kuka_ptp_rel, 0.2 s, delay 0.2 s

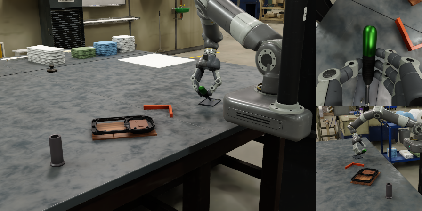R joints 7 61 -43 75 11 110 -119, 559 -233 85, -23 45 -86, 90 44 -1, 24, tips 0 -26 175, 30 21 178, 0 22 178, -30 22 178. Torso joints 705. Base. Camera -533 1065 542, 70 -64 -30, -68 -73 -1

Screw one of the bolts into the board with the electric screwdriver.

PTP_REL {A1 0.87, A2 0.65, A3 0.35, A4 -1.86, A5 -0.57, A6 0.96, A7 0.06}
GRIP(9.3)
